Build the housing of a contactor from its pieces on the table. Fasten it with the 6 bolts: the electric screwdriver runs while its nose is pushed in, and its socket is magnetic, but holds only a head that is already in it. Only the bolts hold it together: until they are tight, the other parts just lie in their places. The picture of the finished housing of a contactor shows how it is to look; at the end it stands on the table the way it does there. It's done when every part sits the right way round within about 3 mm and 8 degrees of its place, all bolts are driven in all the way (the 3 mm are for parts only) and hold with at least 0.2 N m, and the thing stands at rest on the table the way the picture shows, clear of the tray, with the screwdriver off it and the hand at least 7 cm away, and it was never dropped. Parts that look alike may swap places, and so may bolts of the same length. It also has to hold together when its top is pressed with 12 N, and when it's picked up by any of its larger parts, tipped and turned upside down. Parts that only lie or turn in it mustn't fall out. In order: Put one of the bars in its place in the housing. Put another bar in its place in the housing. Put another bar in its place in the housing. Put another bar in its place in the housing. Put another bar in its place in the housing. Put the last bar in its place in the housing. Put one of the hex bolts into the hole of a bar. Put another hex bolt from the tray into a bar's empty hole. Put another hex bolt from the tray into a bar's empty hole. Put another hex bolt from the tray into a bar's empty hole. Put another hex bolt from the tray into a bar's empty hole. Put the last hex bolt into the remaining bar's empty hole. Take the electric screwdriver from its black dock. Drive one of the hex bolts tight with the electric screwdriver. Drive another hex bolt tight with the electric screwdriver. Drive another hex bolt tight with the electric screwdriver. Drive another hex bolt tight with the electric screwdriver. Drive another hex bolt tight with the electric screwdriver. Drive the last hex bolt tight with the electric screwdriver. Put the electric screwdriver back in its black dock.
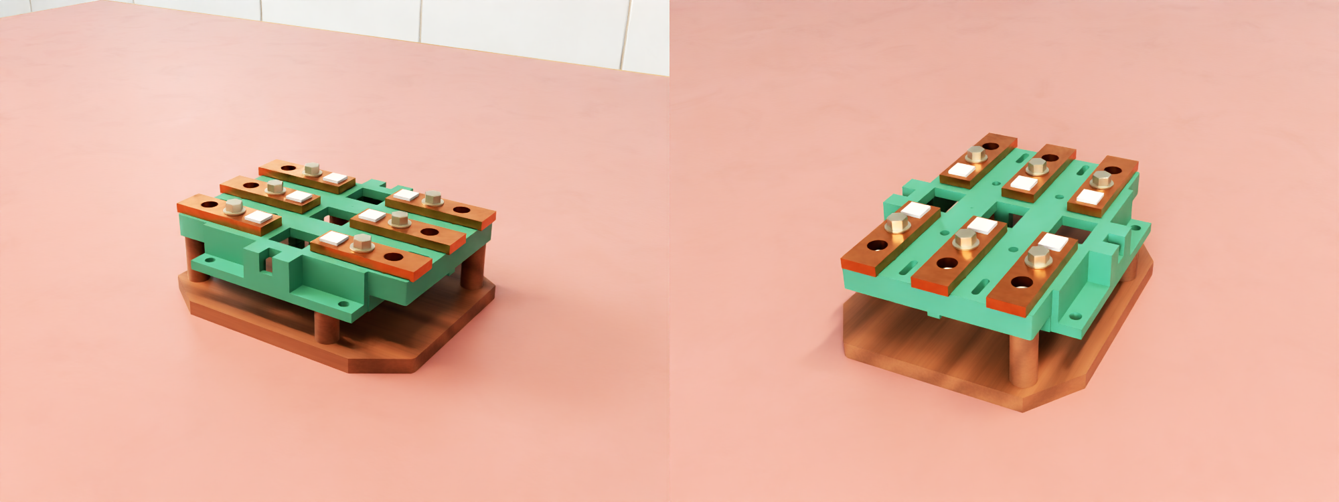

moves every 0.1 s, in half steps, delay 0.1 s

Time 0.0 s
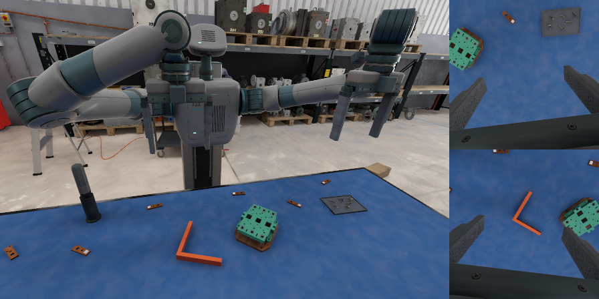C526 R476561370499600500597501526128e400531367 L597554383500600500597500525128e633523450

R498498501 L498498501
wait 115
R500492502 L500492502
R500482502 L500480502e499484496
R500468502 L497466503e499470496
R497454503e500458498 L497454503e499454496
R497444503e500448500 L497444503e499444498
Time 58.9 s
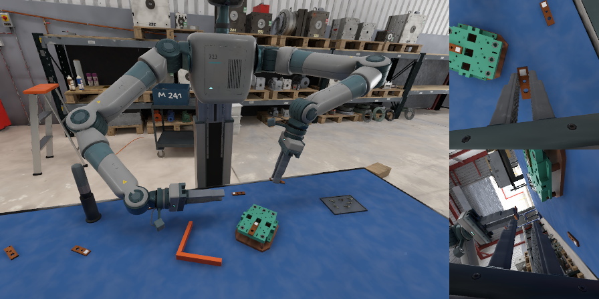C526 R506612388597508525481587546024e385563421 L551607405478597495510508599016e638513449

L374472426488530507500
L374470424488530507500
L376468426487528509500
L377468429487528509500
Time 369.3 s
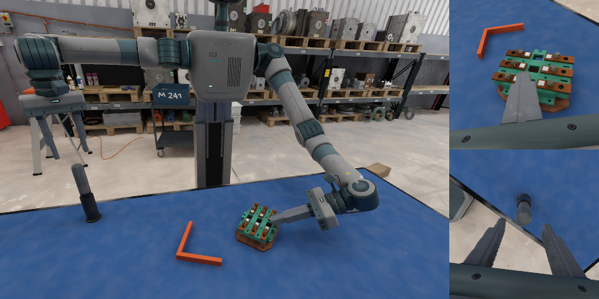C526 R392575384501600501429501429060e343505454 L544621370413549510511501599000e595575448

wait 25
L501500502
L503504505
L503508505
L503512505
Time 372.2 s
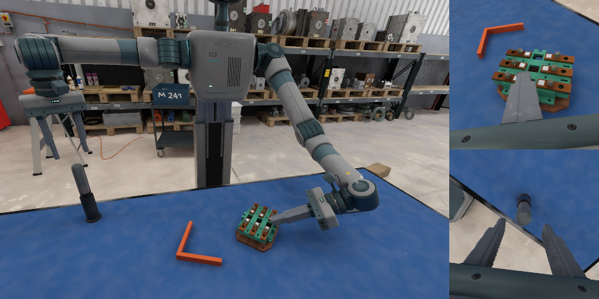C526 R392575385501600501429501429060e343505454 L544622370414549509511501599000e595575448

L503512503
L501512502
L501510502
L501508502
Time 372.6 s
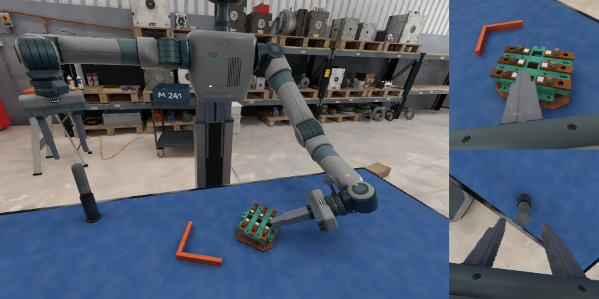C526 R392575385501600501429501429060e343505454 L545624370413549509511501599000e594575447

L501510504
hold
hold
hold
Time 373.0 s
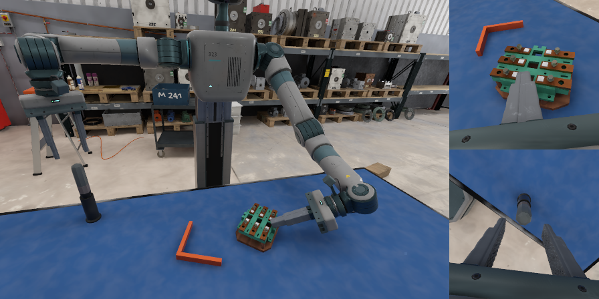C526 R392575385501600501429501429060e343505454 L545624370413548509511501599000e594574447

hold
hold
hold
hold
Le519488498
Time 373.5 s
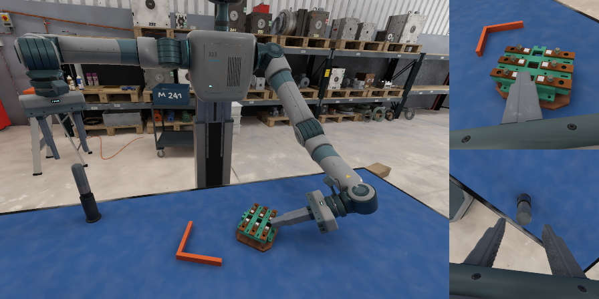C526 R392575385501600501429501429060e343505454 L545624370413548509511501599000e594574447

hold
hold
L503508505
hold
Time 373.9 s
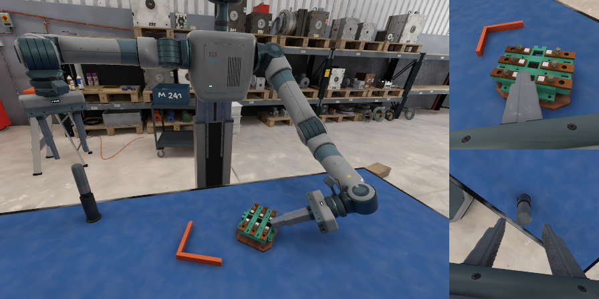C526 R392575385501600501429501429060e343505454 L545624370413548509511502599000e596573447

R501498502
hold
R501498502500500500497
R503502503500498500507
R504512501498498500492
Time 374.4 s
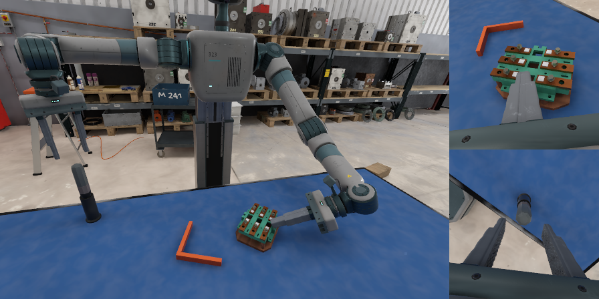C526 R392575385501600501429501429057e343505454 L545624370413548509511501599000e597573447

R506530501
R506550501498498500493
R505570503
R503586503
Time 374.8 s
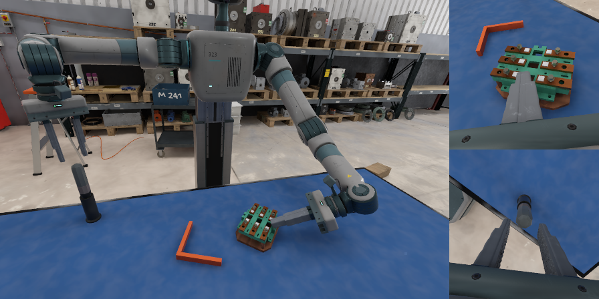C526 R392579385501600501430501429046e343506454 L545624370413548509511501599000e597573447

R503596503
R502598500
R500588500e510504476
R500574500 Le496500499
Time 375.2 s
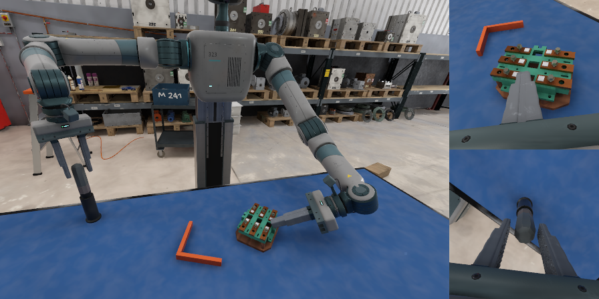C526 R392594385501600501430501428046e344507452 L545624370413548509511501599000e597573447

R500554500e509500482
R501536502 Le498506500
R502518500e505498489
Le498506500
